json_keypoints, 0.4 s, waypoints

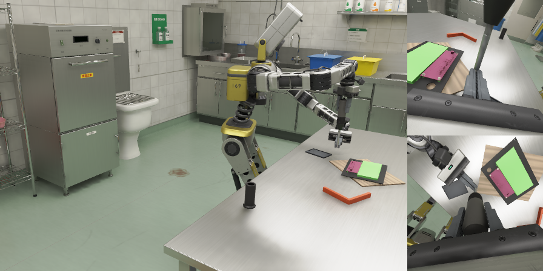R 458 -76 1027, -1 0 -100, 74 -67 -1, 37. L 458 -66 838, -17 -96 -23, -98 18 0, 2. Base. Camera 254 -1911 1443, -25 92 -31, 96 27 2
{"right": {"points": [458.7, -76.3, 1147.1, 436.6, -57.0, 1027.3, 479.4, -95.4, 1027.0]}, "left": {"points": [478.6, 48.6, 865.8, 447.1, -64.4, 838.3, 468.4, -68.2, 838.3]}, "base": [0.0, 0.0, 0.000]}

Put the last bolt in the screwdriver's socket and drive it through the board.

{"right": {"points": [457.8, -75.7, 1149.4, 439.3, -59.7, 1029.5, 474.7, -91.4, 1029.3]}, "left": {"points": [479.4, 48.1, 866.8, 444.0, -64.0, 838.6, 473.1, -69.3, 838.4]}}
